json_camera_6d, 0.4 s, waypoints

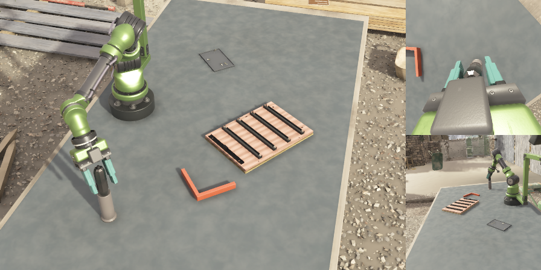R -277 137 1440, 31 90 30, -80 42 -44, 52. Camera 1203, -2 -75 -66
{"arm": {"position": [-0.277, 0.137, 1.440], "rotation": [0.522, 0.104, -0.847, -0.795, 0.418, -0.439], "gripper": 0.052}}

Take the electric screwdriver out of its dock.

{"arm": {"position": [-0.277, 0.137, 1.440], "rotation": [0.522, 0.104, -0.847, -0.795, 0.419, -0.439], "gripper": 0.000}}
